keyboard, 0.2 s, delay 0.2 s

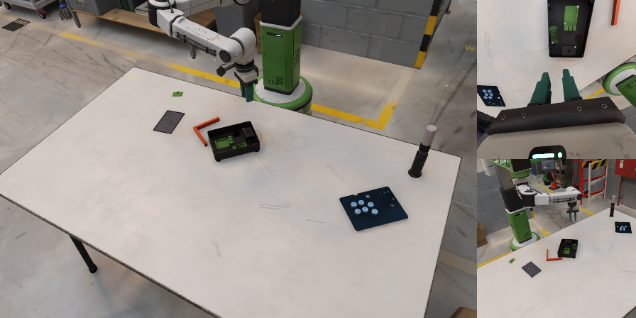R -44 858 1133, 1 100 0, -44 1 90, 26. Base. Camera 1897, -7 73 68, 100 9 0

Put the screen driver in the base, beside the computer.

> a36 f11 w27 q5
